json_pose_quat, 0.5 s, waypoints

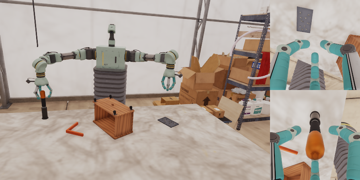R 552 -447 187, 0 0 -100, -95 31 0, 66, tips 0 -42 147, 36 21 146, -35 20 146. L 557 486 308, 0 0 -100, 98 -19 0, 27, tips 0 21 146, 18 -11 146, -18 -11 146. Base. Camera 1851 219 705, -95 2 -31, 0 100 6
{"right": {"position": [0.552, -0.447, 0.187], "rotation": [0.000, -0.588, 0.809, 0.003], "gripper": 0.066, "thumb": [0.000, -0.042, 0.147], "index": [0.036, 0.021, 0.146], "middle": [-0.035, 0.020, 0.146]}, "left": {"position": [0.557, 0.486, 0.308], "rotation": [0.001, 0.772, 0.635, 0.001], "gripper": 0.027, "thumb": [0.000, 0.021, 0.146], "index": [0.018, -0.011, 0.146], "middle": [-0.018, -0.011, 0.146]}, "base": [0.000, 0.000, 0.000]}

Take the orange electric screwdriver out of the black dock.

{"right": {"position": [0.552, -0.447, 0.143], "rotation": [0.002, -0.588, 0.809, 0.001], "gripper": 0.062, "thumb": [0.000, -0.039, 0.147], "index": [0.034, 0.019, 0.147], "middle": [-0.034, 0.020, 0.147]}, "left": {"thumb": [0.000, 0.022, 0.147]}}
